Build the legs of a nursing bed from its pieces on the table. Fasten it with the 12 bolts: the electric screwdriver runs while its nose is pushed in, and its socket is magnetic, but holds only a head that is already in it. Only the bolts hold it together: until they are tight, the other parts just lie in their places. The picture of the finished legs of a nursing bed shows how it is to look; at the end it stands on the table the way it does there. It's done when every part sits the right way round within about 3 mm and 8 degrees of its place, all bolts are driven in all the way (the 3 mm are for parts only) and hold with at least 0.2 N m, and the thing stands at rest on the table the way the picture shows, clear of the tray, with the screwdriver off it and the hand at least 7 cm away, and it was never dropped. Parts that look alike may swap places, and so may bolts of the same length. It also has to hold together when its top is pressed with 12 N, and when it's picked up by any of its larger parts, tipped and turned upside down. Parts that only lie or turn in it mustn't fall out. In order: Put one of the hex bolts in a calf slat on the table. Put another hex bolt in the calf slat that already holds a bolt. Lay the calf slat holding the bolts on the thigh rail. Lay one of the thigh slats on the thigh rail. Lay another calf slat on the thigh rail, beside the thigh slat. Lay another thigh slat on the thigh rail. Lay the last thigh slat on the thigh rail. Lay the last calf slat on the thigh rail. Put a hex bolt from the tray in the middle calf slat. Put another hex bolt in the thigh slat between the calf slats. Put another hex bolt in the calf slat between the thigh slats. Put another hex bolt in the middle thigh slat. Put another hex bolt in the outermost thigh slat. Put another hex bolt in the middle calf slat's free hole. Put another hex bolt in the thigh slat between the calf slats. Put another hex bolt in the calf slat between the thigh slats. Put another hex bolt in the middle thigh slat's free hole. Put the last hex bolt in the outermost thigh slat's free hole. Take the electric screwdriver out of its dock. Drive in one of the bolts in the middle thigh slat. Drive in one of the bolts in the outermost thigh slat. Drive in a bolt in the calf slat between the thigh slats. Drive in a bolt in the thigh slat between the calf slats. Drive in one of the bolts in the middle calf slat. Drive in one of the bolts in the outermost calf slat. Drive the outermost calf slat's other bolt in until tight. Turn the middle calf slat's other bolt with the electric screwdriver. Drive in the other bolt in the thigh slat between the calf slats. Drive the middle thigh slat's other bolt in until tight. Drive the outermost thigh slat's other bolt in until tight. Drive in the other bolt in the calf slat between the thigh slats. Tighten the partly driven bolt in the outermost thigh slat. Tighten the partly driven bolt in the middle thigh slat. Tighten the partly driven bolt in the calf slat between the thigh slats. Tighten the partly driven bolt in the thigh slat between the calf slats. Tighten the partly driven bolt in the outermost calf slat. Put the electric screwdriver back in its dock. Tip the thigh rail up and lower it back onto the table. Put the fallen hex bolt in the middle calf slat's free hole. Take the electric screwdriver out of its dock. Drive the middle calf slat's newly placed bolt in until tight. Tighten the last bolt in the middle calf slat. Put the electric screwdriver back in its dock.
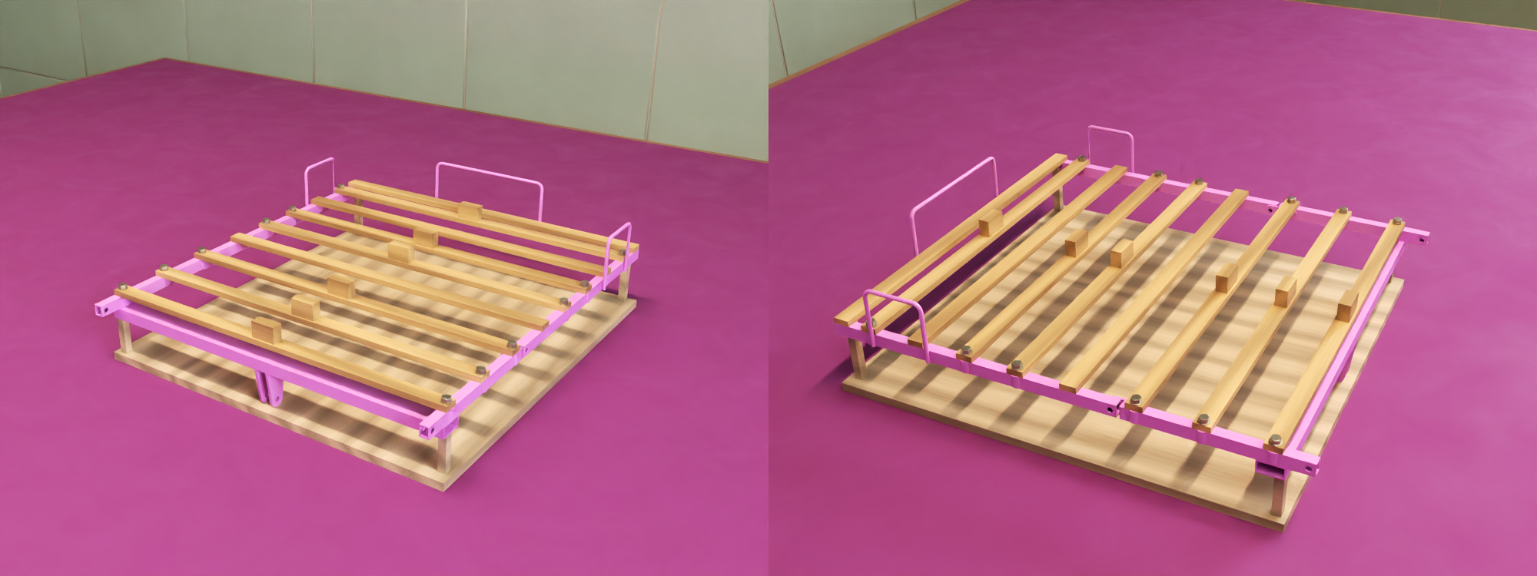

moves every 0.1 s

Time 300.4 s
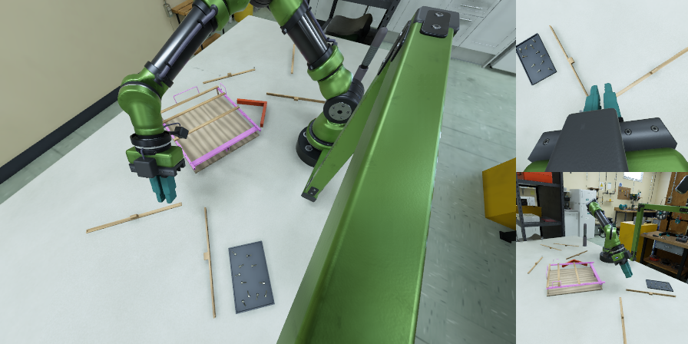C561 R446600287494585448401500511011e503524365

R527505457492502501500
R529506458492502501500
R532506458492502501500
R535507459492502501500
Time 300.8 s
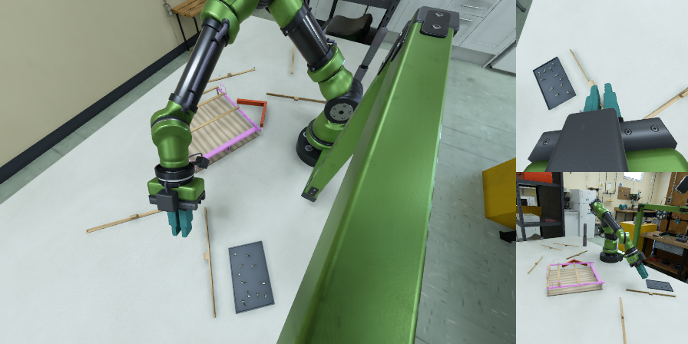C561 R460602266491577437401500514011e503523360

R536510460492502501500
R536513464492502501500
R536514468493502502500
R538515469493502502500
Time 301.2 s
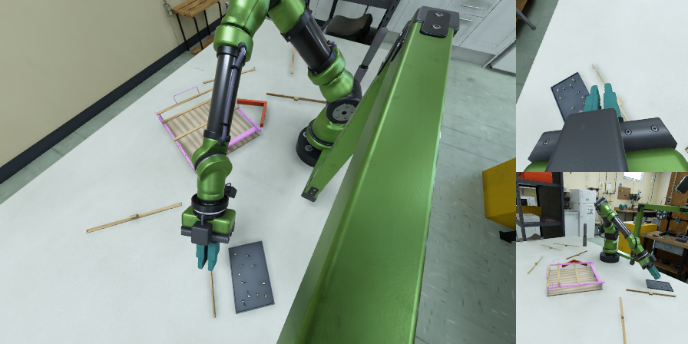C561 R475608250488570429402500517011e503522350

R540516469493502502500
R541518471493502501500
R542519474493502501500
R536520479494502501500
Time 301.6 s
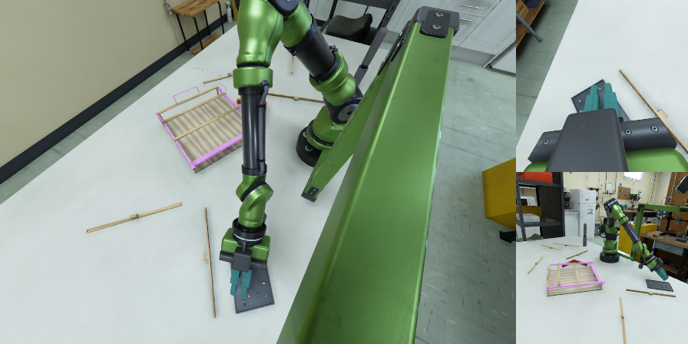C561 R493615238484562423402500520011e504522334

R527520485495501502500
R516518491497501501500
R508514496
R502508499
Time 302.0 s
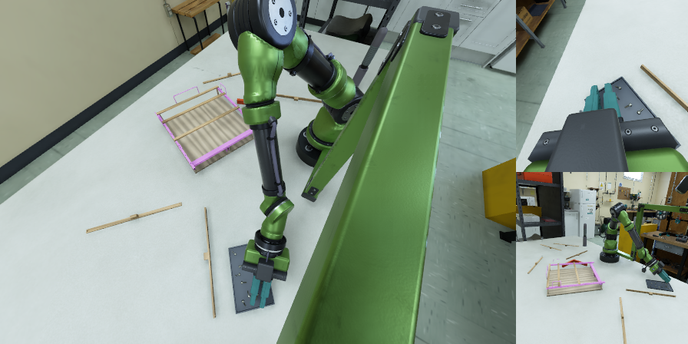C561 R501623233482558420402500522011e502527325

hold
hold
hold
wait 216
R500498500
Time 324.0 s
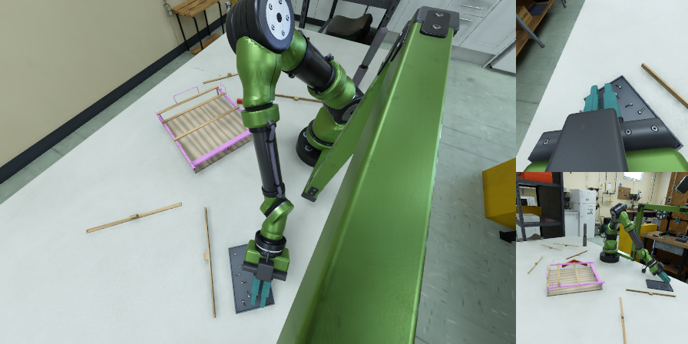C561 R501623233482558420402500522011e501528325

R499492501502500500500
R497484503507501498500
R495476507514502497500
R494472510518502496500
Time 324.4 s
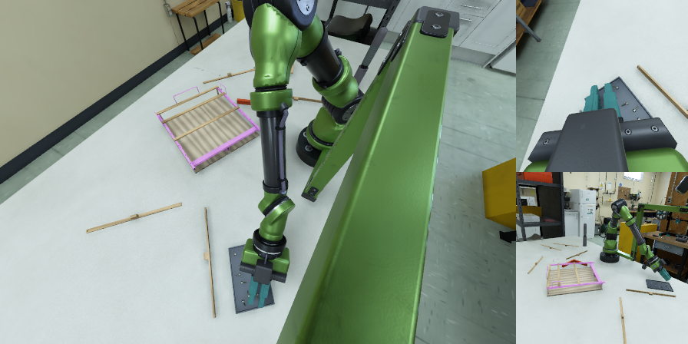C561 R500619234483563425403500523011e511519326

R495475510517502495500
R498480508514502495500
R499485506512502496500e523489498
R497488506511502497500
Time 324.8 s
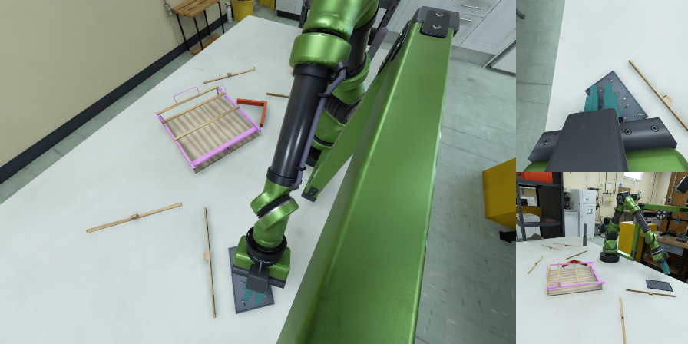C561 R499608238486581443403501525011e527509325

R494489508511502498500e505497502
R496489506511501497500
R497489506512502496500e499500500
R497489507512502496500
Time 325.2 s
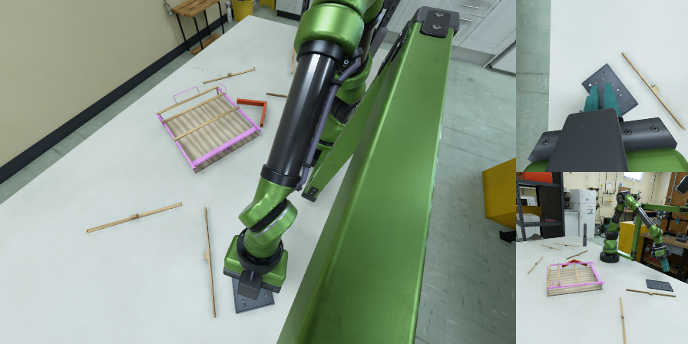C561 R497603241488590458404500528011e529508325

R497489508512502497500e495502500
R498490508512501497500
R498493507510501497500e491505498
R500497503506501497500
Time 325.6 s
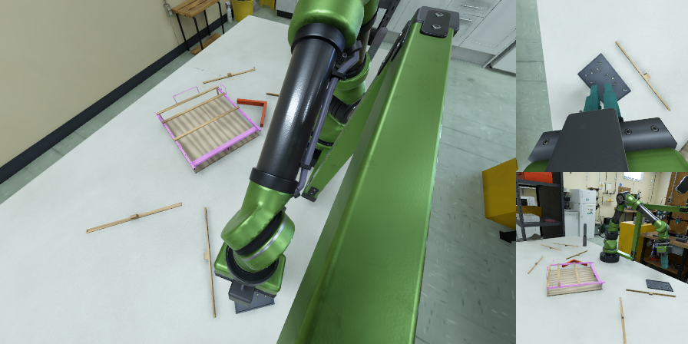C561 R496599244491596474405499531011e526510324

hold
R500500500
hold
hold
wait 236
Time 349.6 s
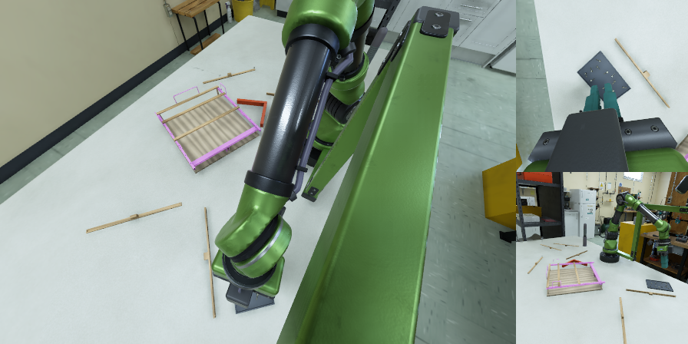C561 R495599245492597476405500531011e525510324

R501502499497500501500
R502505496493499503500e499498507
R503511491486498505500
R504516488481498506500
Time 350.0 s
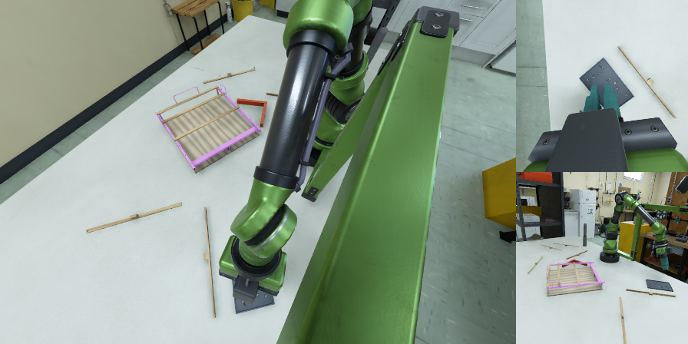C561 R496601243489593465405500530011e525509326

R505516489481498505500
R504514490484498505500
R503513491486498504500
R504513491486498504500
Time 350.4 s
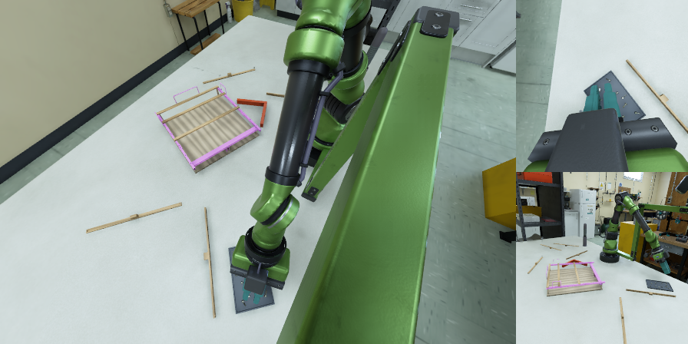C561 R498609238484579441404500527011e525510326

R504514493487499503500
R504514493488499503500
R503513494489498503500e489510490
R503514494489498503500e481514492
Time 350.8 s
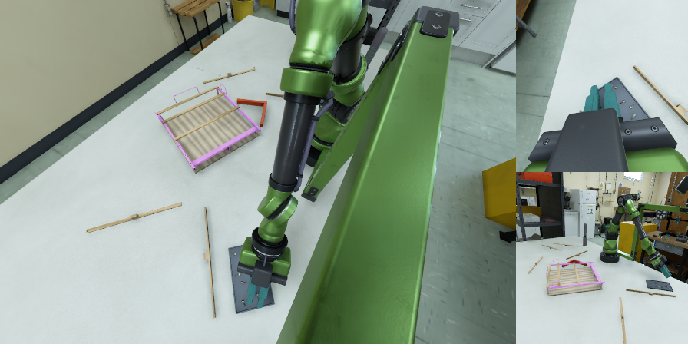C561 R500614235483569429403501524011e523512321

R502518494489499503500e475519491
R502521495490499503500e473523490
R501518498494499502500
R500511500497500501500e486513498
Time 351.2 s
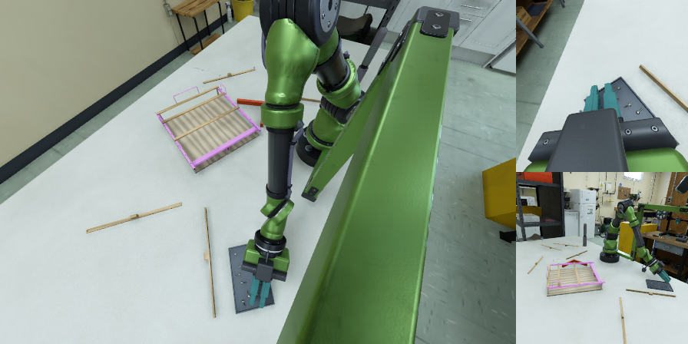C561 R500622233482558421403500523011e513521318

R500505500
hold
hold
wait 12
R500501500
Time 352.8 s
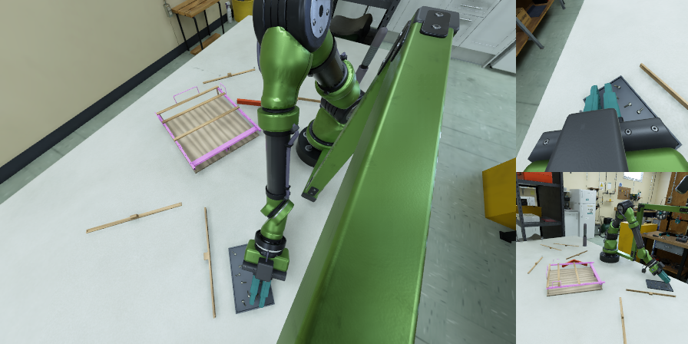C561 R500623233481557420403500523011e511522318

R500503500e495504501
R499505500
R498507500e491508502
R499507500
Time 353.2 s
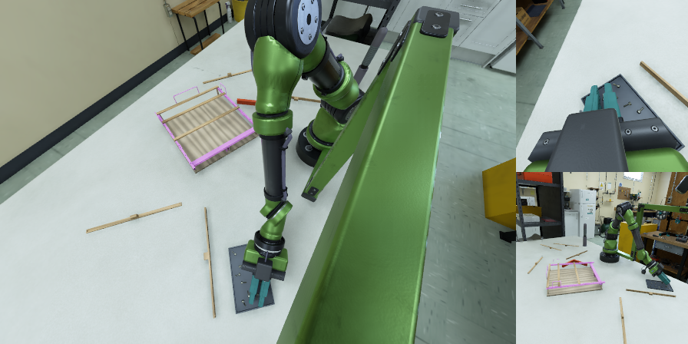C561 R500625233481557420403500523011e508524318

R500506500e491507502
R500505500
R500504500e493506503
hold
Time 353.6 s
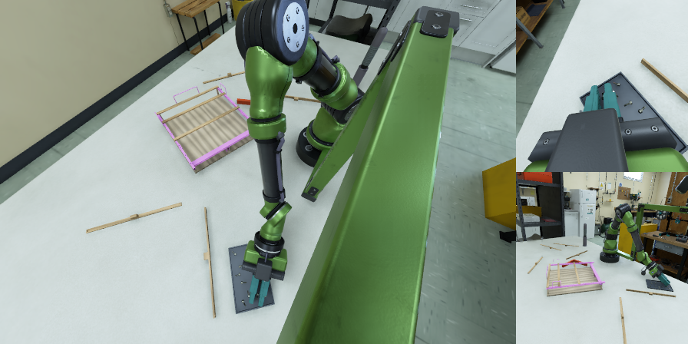C561 R500627233481557420403500523011e505527318

R500501500
R501501500500500500497
hold
hold
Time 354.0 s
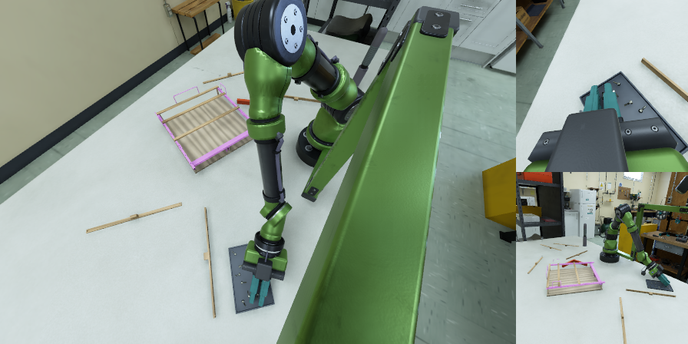C561 R500627233481557420403500523011e505528318

hold
R500500500500500500497
hold
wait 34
R499498500
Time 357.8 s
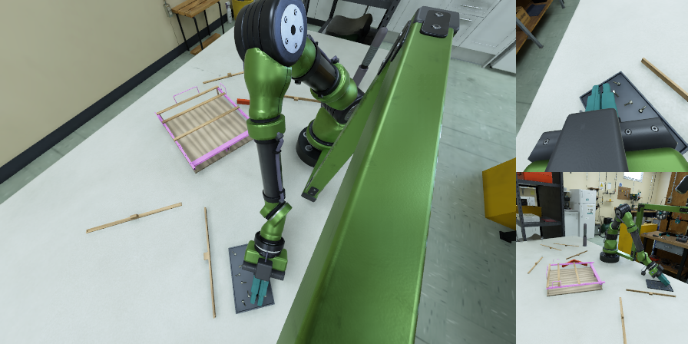C561 R500627233481557420403500523006e505528318

R498493501
R494487503501500501500
R486482506503501501500
R475478510505502502500
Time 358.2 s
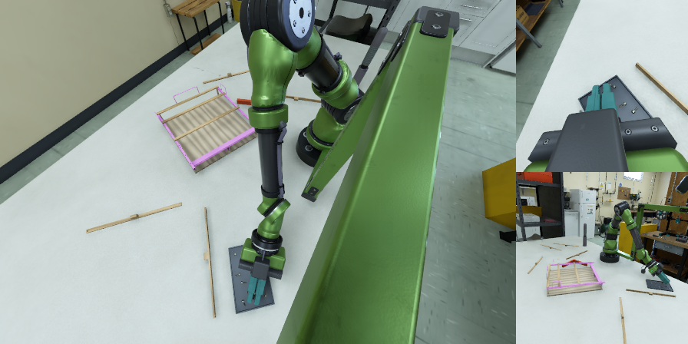C561 R497623235480559421403499524006e508523322

R463477514506503503500
R456477518508503504500
R452478519509504505500
R453479521508504504500
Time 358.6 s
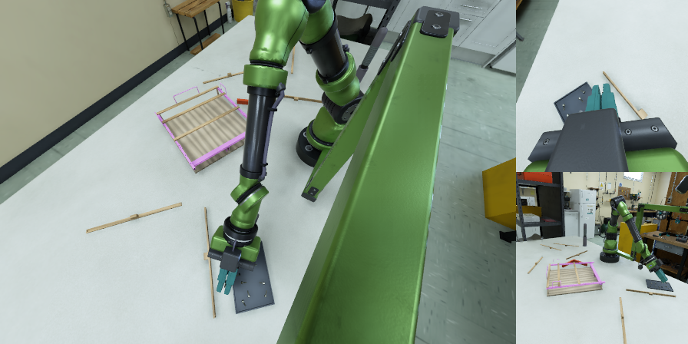C561 R480613241473566429404491528006e512516330

R456482523508504504500
R458485526508503503500
R459488529509503503500
R458489533509503503500
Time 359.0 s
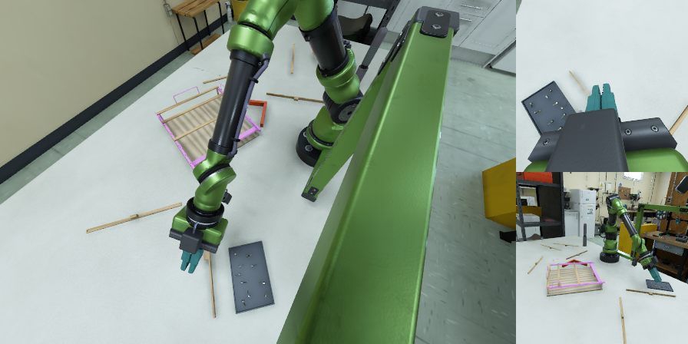C561 R461606253467572440406482531006e512514338

R459488534509503502500
R460489535509503502500
R463492534509503502500
R466494535509502501500
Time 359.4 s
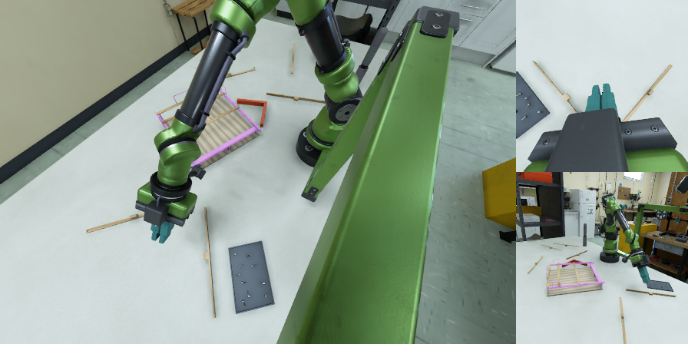C561 R444602267462578451408475532006e510515344

R467495539509502500500
R467495543510503500500
R467496545510503501500
R469497544510502500500
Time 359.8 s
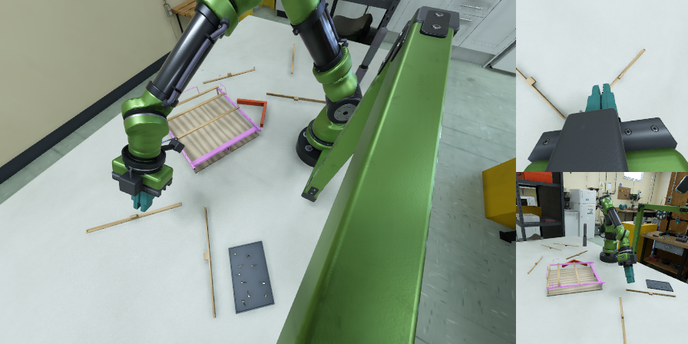C561 R432600283460584462409471531006e508517349

R474498544509502499500
R478498545509502499500
R480500548509502499500
R480500550509502498500
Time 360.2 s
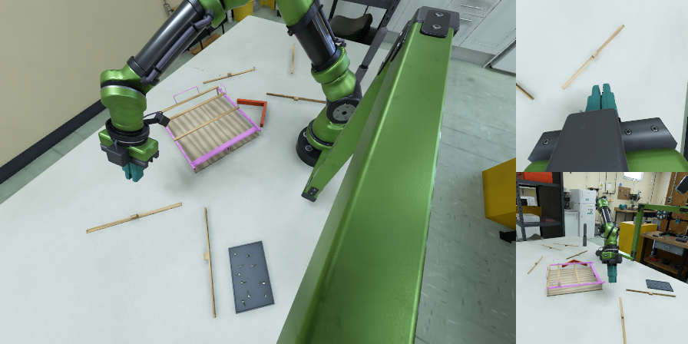C561 R421599302461588475410468529006e506519353

R480500552509502498500
R481500551509502498500
R483501551509502498500
R487500550508502497500
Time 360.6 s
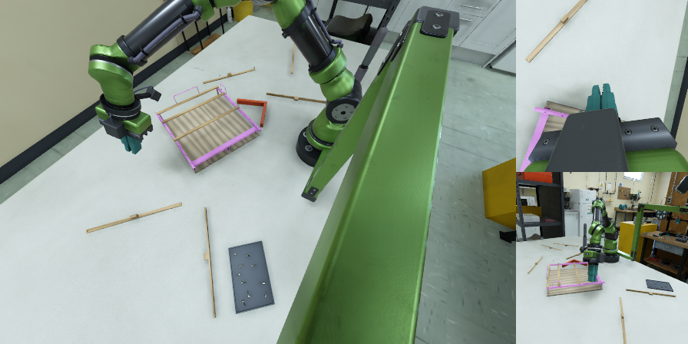C561 R413599324463592488410467528006e503522357

R491501553508502496500
R493501554509502496500
R494502553509502496500
R496502552508502496500
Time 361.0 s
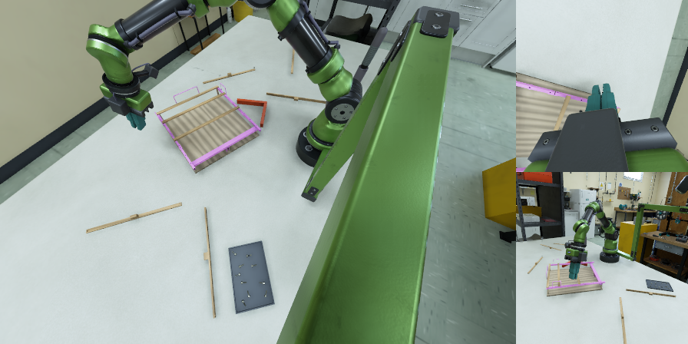C561 R409599349469595502408469526006e501525361

R500502553507502495500
R503503555508502495500
R504503556508503495500
R505503555507503494500
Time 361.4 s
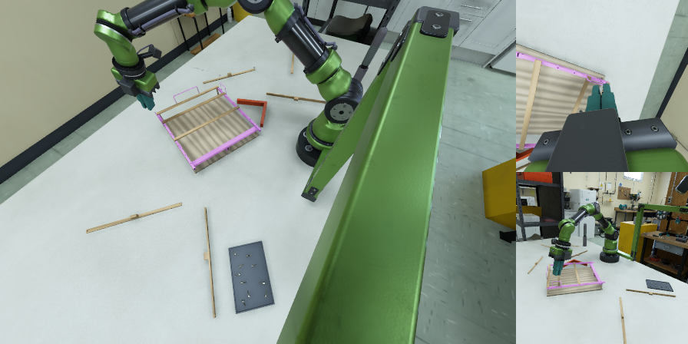C561 R409601372476596513407473526006e499529366

R506504553507502494500
R508507550507502494500
R511509549506502493500
R513512550506503493500
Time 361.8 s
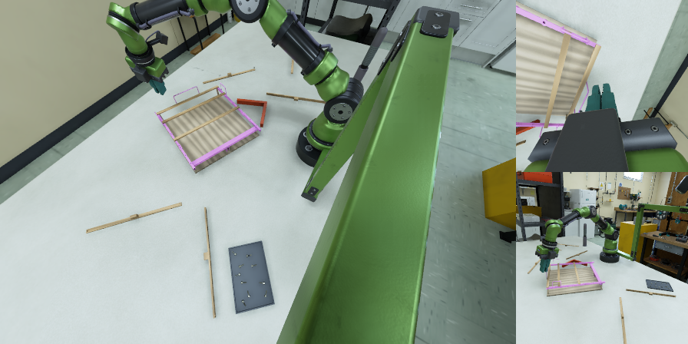C561 R413603394486596523406480527006e497534370

R515514551506503493500
R516515551506503493500
R518516548505503493500
R520518545505503492500
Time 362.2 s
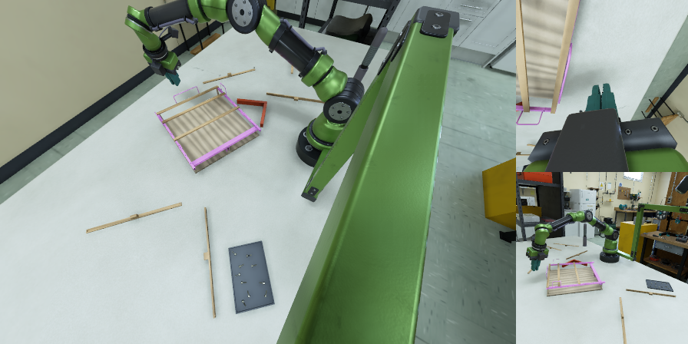C561 R420609415497595531405487530006e495541376

R522522543504503492500
R523526543504503492500
R523527542504503493500
R520526535503503494500
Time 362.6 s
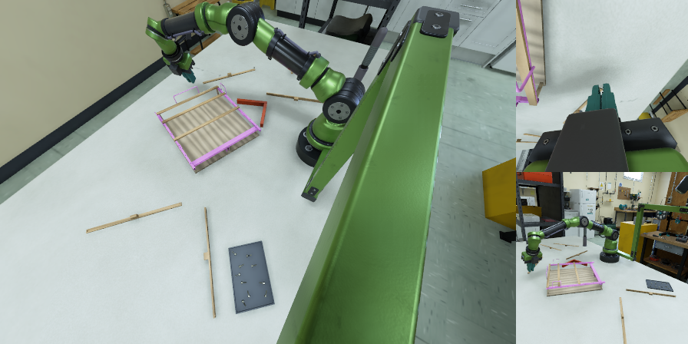C561 R429620433510593536406497534006e493550382

R513522524502502496500
R507517513501501497500
R502511505
R500507501
